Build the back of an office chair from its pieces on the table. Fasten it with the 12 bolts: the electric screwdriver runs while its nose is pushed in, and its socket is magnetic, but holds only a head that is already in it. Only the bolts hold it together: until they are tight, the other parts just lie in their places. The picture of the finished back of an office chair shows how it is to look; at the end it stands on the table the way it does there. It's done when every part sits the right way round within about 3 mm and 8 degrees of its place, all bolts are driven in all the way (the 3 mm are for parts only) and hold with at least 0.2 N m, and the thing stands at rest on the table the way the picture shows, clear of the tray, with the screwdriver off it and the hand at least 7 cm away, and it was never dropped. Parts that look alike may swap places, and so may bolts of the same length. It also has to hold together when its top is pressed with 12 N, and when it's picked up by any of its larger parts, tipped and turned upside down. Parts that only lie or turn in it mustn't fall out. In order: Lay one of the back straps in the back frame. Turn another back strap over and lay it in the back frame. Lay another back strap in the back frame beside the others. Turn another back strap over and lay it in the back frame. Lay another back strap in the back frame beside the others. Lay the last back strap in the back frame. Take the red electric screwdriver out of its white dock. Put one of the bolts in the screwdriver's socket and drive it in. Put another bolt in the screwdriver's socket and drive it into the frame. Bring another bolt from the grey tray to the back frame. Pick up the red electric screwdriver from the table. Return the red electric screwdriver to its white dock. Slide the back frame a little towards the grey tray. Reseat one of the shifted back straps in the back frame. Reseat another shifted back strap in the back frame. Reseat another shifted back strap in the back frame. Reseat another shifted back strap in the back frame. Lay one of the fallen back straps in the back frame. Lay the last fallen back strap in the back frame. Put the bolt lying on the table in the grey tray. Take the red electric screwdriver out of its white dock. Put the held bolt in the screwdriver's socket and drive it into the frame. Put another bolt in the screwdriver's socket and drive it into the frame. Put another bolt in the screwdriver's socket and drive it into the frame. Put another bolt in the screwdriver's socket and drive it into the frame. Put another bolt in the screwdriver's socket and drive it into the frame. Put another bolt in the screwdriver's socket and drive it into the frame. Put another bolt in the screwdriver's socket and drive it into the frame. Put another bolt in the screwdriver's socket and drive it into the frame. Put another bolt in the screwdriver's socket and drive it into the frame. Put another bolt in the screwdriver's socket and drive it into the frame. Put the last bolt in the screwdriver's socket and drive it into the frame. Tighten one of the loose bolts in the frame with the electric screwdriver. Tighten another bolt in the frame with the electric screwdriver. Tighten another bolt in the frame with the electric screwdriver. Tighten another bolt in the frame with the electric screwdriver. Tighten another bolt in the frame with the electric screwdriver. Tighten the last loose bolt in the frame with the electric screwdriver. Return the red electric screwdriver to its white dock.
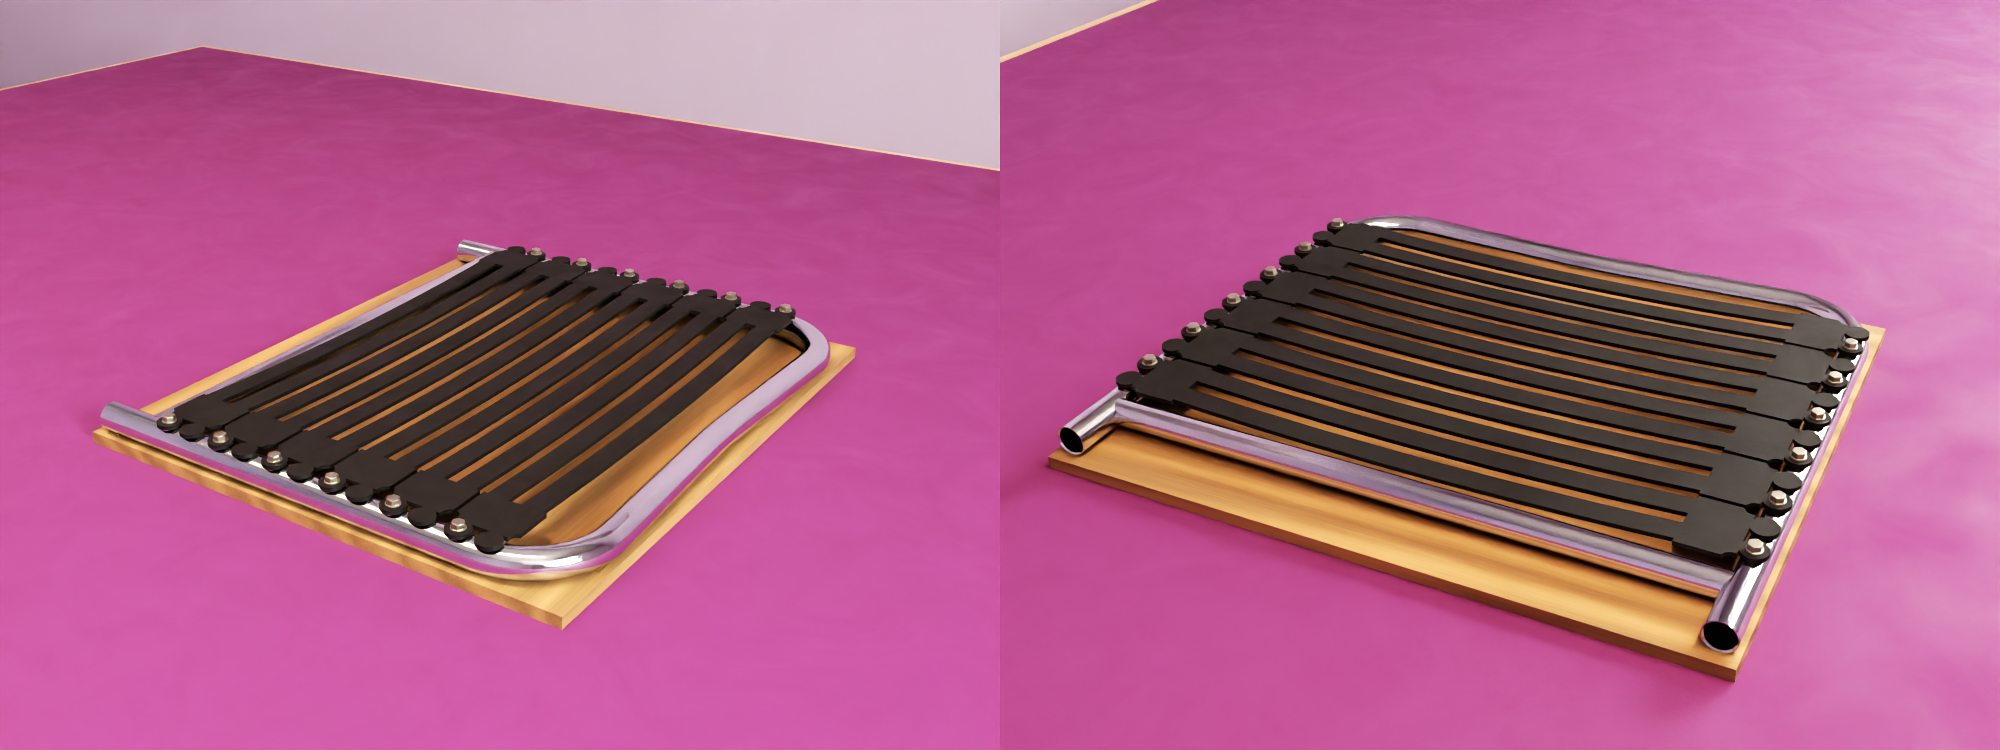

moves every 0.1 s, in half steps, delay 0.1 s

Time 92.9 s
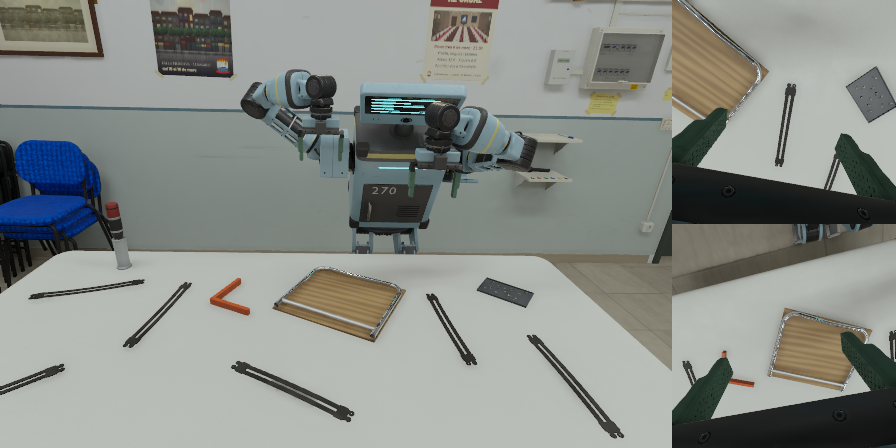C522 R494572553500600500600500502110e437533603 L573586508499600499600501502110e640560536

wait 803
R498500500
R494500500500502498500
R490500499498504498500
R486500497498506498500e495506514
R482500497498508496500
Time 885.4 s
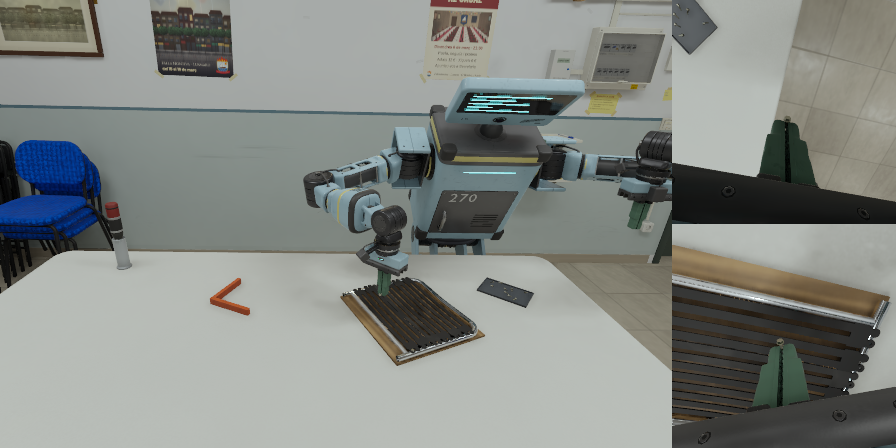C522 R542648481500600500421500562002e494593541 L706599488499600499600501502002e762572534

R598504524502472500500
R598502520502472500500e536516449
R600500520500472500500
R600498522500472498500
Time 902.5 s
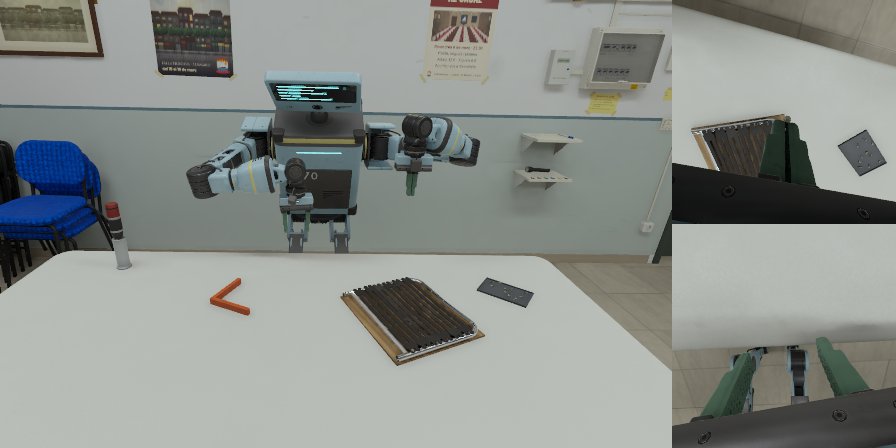C522 R470637561500600501402500482064e397595562 L567599550499600499600501503002e622572597

R405476486500514500500
R405476486500516502500
R407476485500516502500e422472554
R407472485500514500500
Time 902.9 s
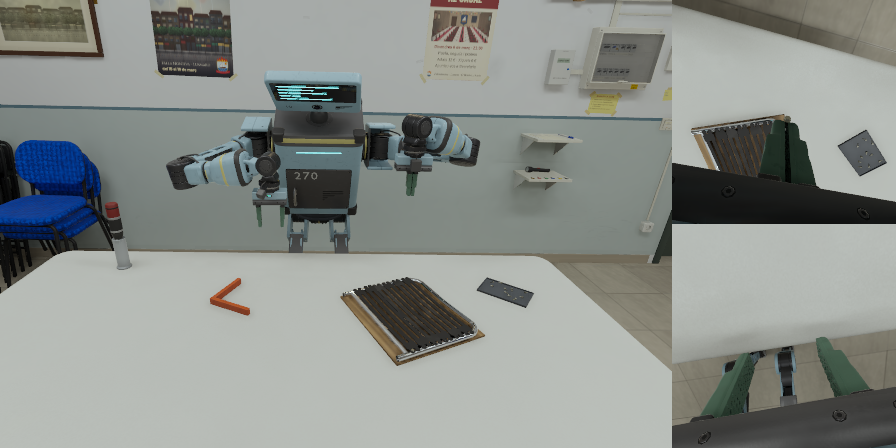C522 R448632558500600500400500494064e377591573 L566599550499600499600501503002e622572597

R405470486500514500500
R401472488500516502500
R399476488500516502500
R401476492502514500500
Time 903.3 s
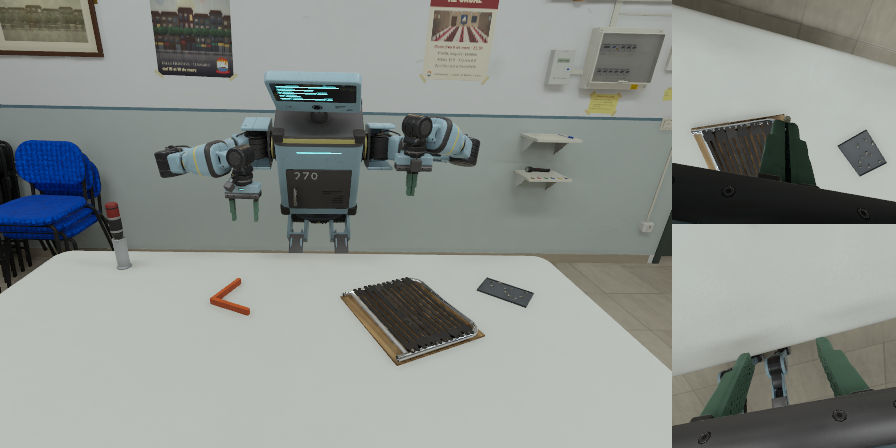C522 R427625555500600500400500506064e361585587 L566599550499600499600501503002e622572597

R409478493502514500500
R409476491500516502500
R407474487500516502500
R407474487500514500500
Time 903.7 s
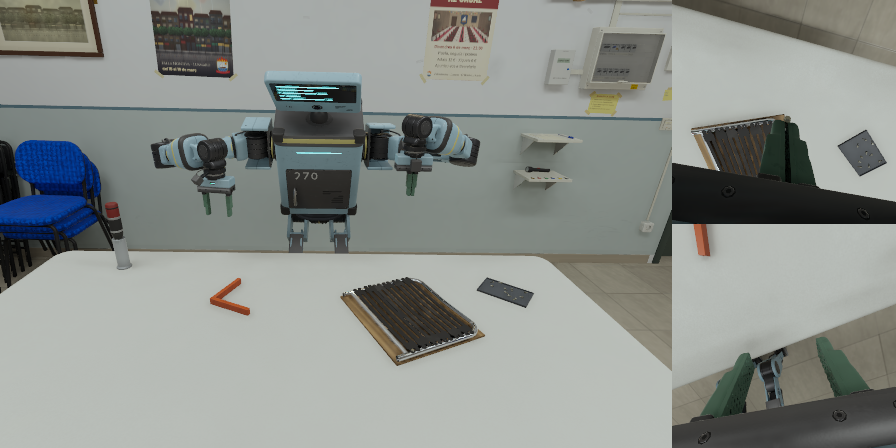C522 R406620553500600501401500517064e351582602 L567599550499600499600501503002e622572597

R407474487500514500500
R407474487500516502500
R409474487498516502500
R407478487498516500500
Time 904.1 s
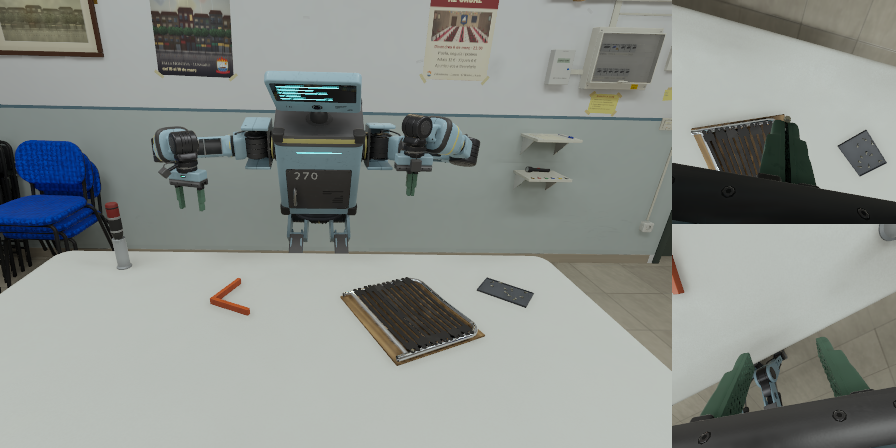C522 R385614550500600501404500528064e347579612 L566599550499600499600501503002e622572597

R405478490500516500500
R401476490500514502500
R401474488500514502500
R403474486500516500500e500488502
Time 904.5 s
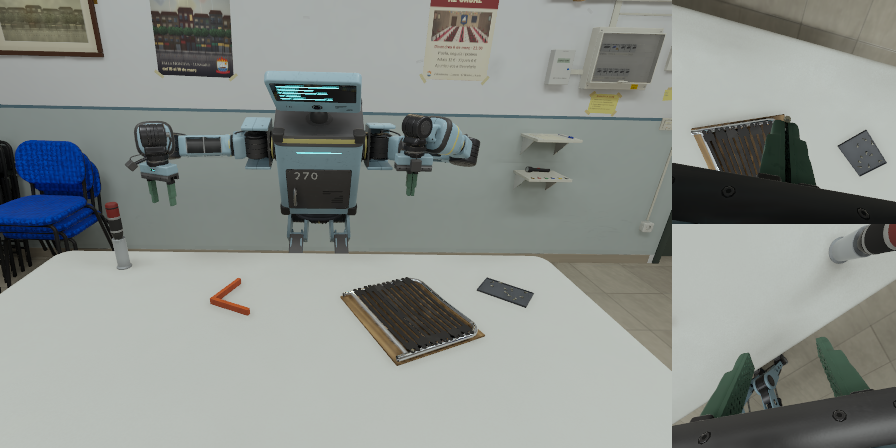C522 R364609547501600500408500539064e345578618 L566599550499600499600501503002e622572597

R405474486500516500500
R405474488500516502500
R409478491500514502500
R417478493498512502500
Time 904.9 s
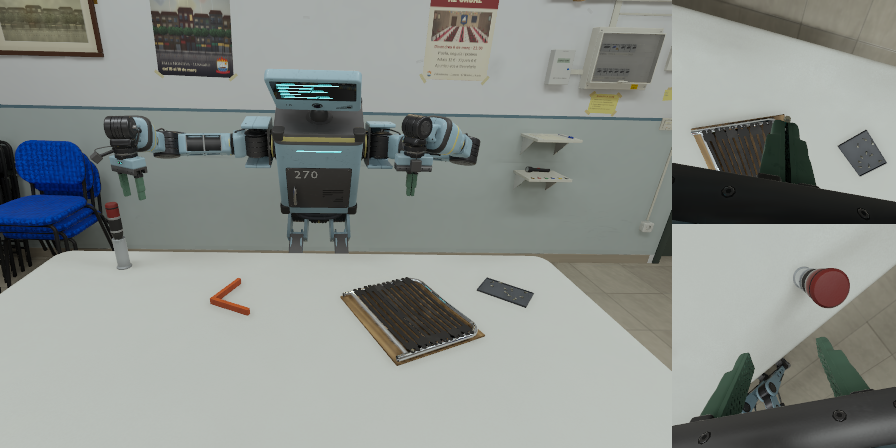C522 R342603545501600501413501550064e346576617 L566599550499600499600501503002e622572597

R431482491500510502500
R451488494500508502500
R471494494
R486496497498502502500
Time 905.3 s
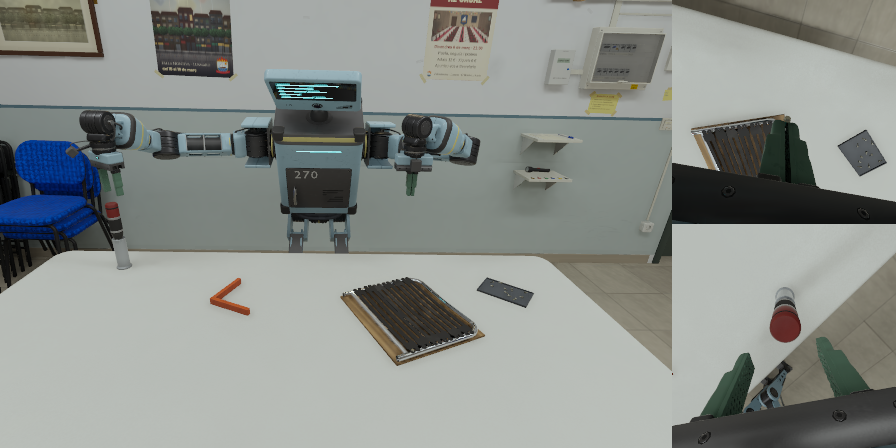C522 R329600543501600500417501556064e347575612 L566599550499600499600501503002e622572597

hold
hold
hold
hold
hold
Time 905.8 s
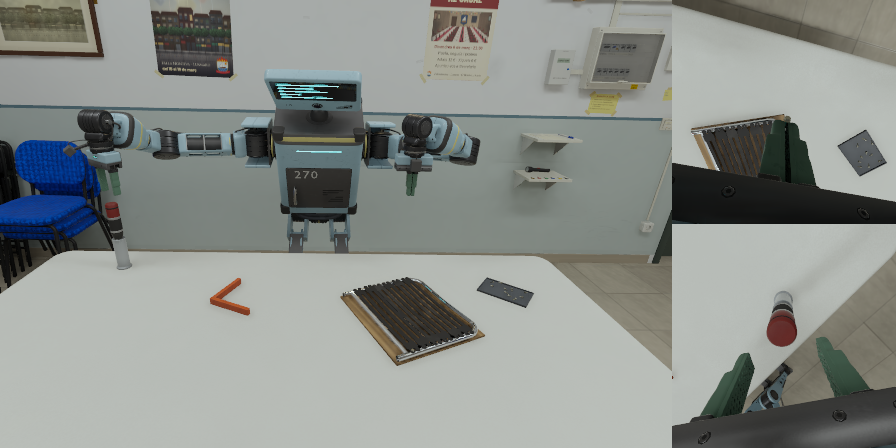C522 R328599543500600500417500556064e347575612 L566599550499600499600501503002e622572597

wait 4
R498508498
R498518496
R496536494
R495550492
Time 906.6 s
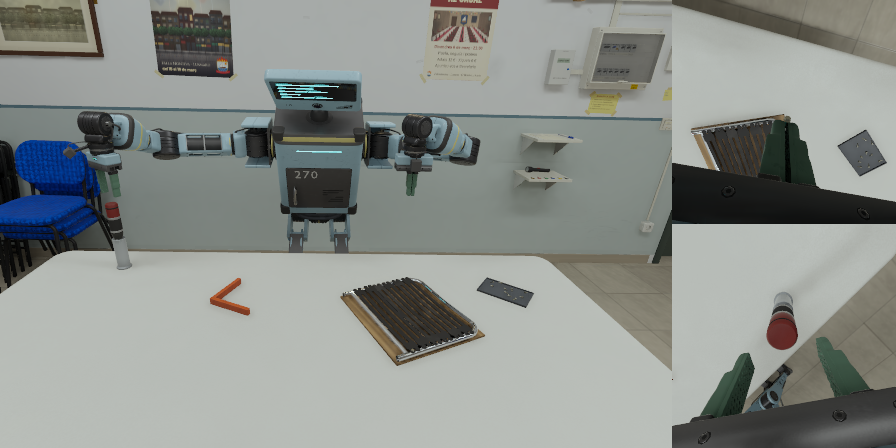C522 R327601543500600500417500556064e347576612 L566599550499600499600501503002e622572597

R497564492
R499572492
R500568494
R498560494
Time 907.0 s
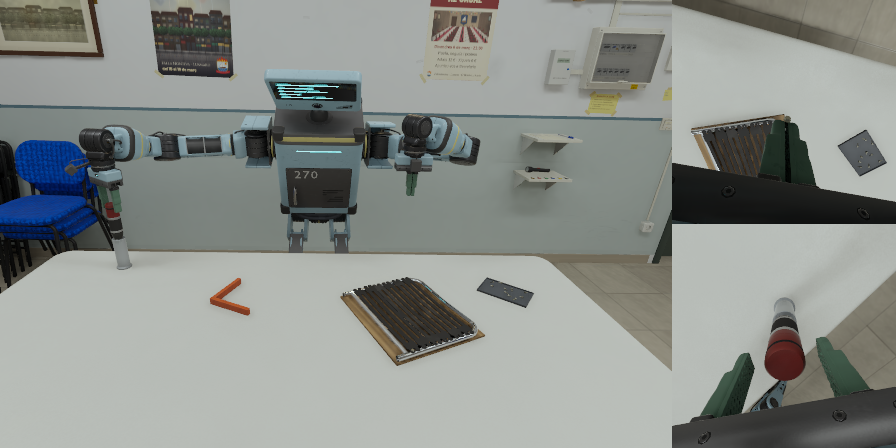C522 R327615541500600500417500556064e347579613 L566599550499600499600501503002e622572597

R500548496
R502536500
R500522500
R500514500
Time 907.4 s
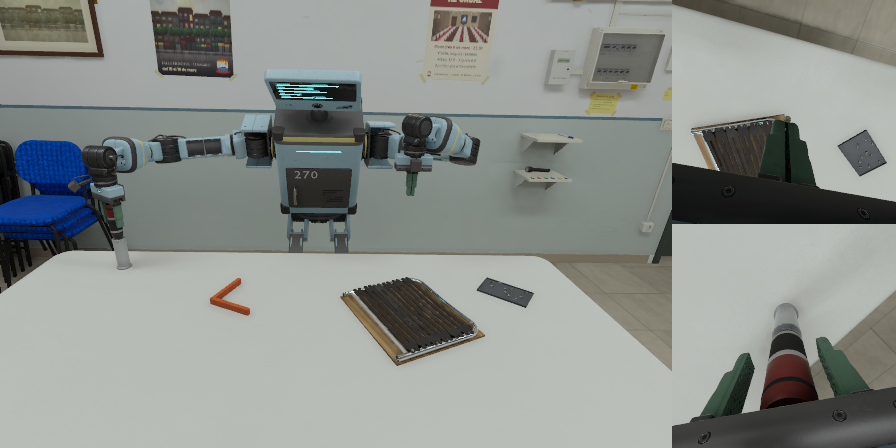C522 R327626540500600500417500556064e347581614 L566599550499600499600501503002e622572597

R500508500
hold
hold
hold
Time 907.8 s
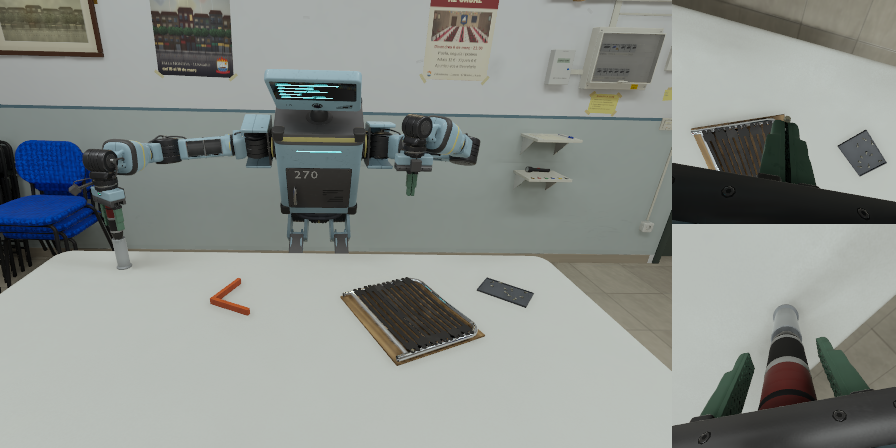C522 R327628540500600500417500556064e347581615 L566599550499600499600501503002e622572597

hold
R500500500500500500460
R500500500500500500460
R500500500500500500460
R500500500500500500460
R504500498500500500490
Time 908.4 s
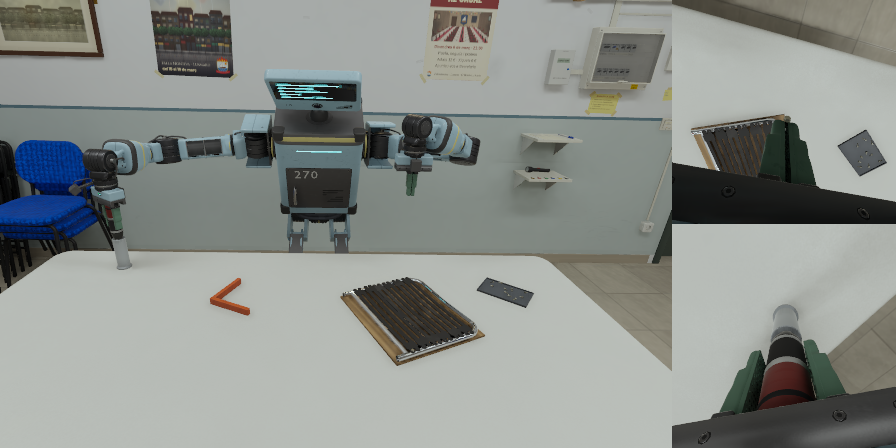C522 R326628541500600500418500557037e347581615 L566599550499600499600501503002e622572597

R504500498500500500490
R504500498500500498490
hold
hold
hold
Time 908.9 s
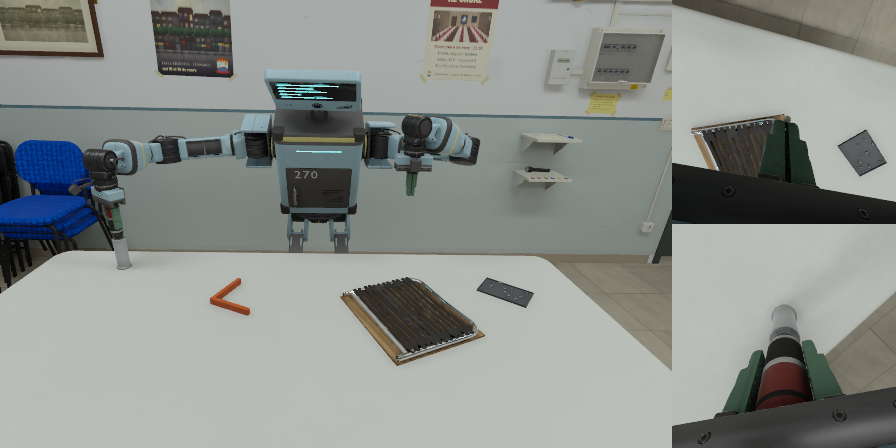C522 R326628541500600500418499557037e347581614 L566599550499600499600501503002e622572597

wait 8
R504498498
R502496500
R502486500
R504472502
R502454504
R498436504
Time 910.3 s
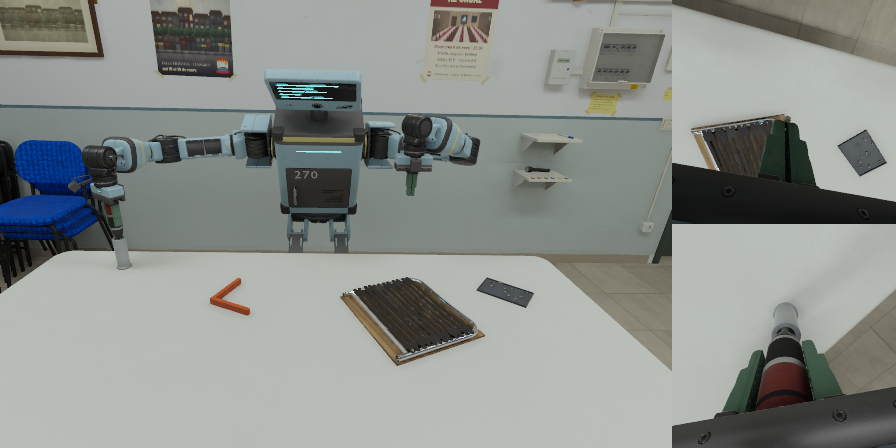C522 R327624541501600500418500557037e347581614 L566599550499600499600501503002e622572597

R498424502
R500418500
R500420500
R500430502
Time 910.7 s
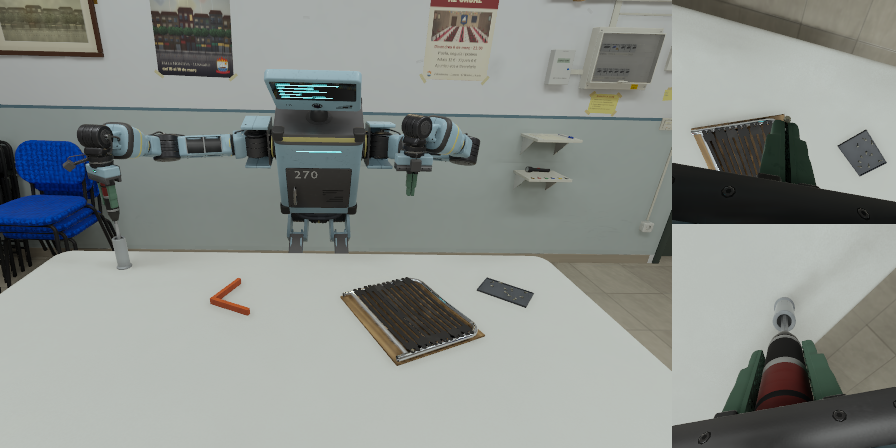C522 R326608541501600500417501556037e347578612 L566599550499600499600501503002e622572597

R500446504
R500462504e502480496
R500476504
hold
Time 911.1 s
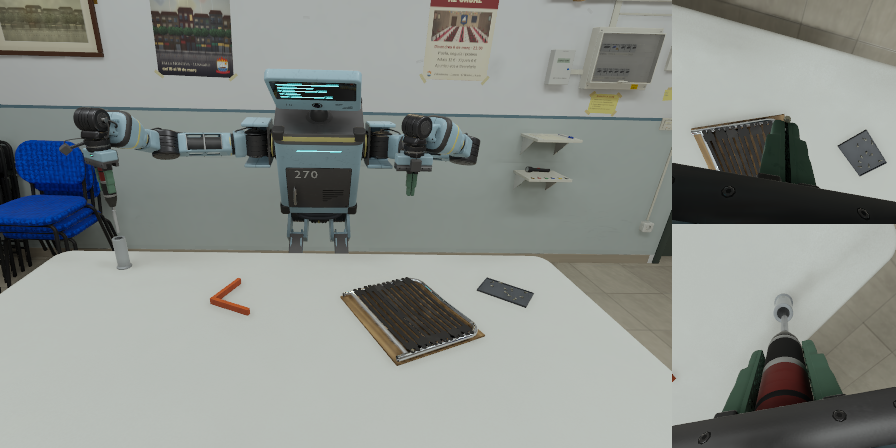C522 R326597542501600500417501556037e348574609 L566599550499600499600501503002e622571597

hold
hold
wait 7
B501502500
B503506500
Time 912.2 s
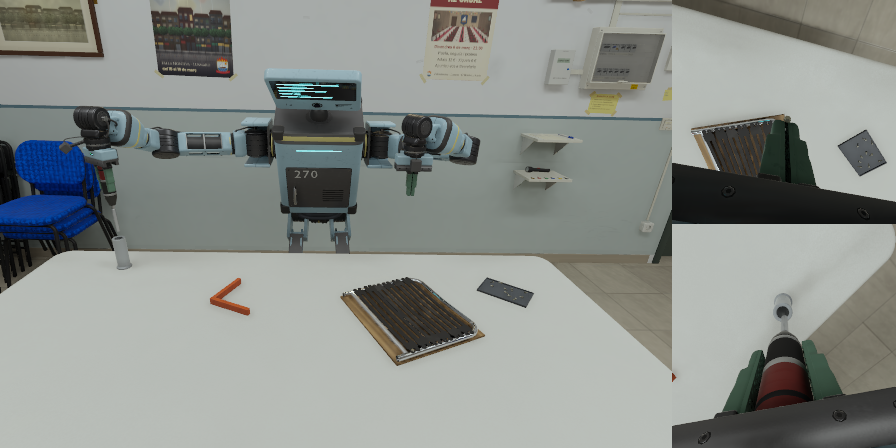C522 R326597542501600500417500556037e348573609 L566599550499600499600501503002e622571597

B505509500
B506512500
B507514499
B508517499
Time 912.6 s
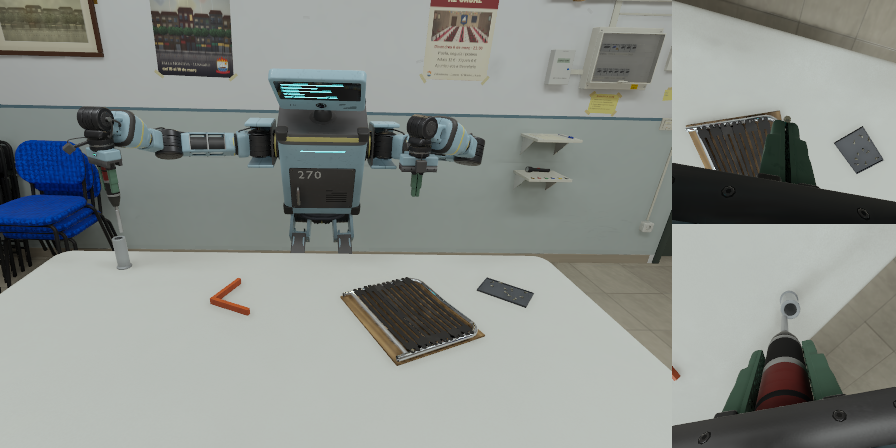C522 R331597540501600500417500556037e352573607 L571599548499600499600501503002e626571595

B510519500
B511522500
B512525499
R502496500 B513527499
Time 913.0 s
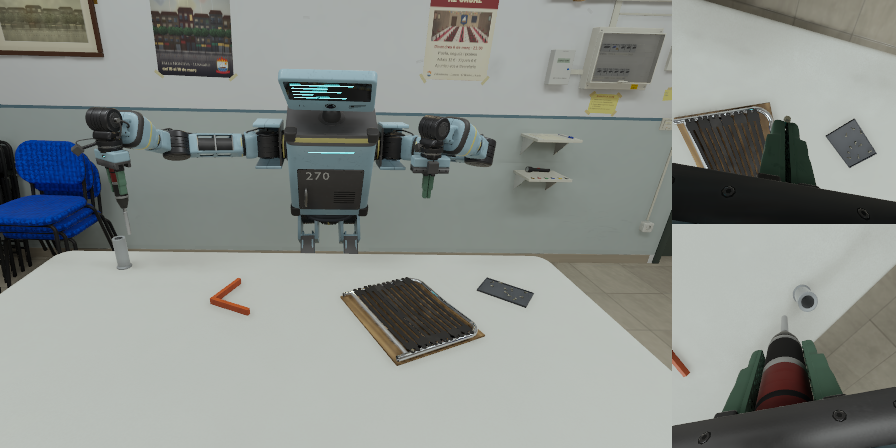C522 R340597536501600500418501557037e361573604 L580599544499600499600501503002e634571591

B515529499
B516531499
B517532499
B517534499
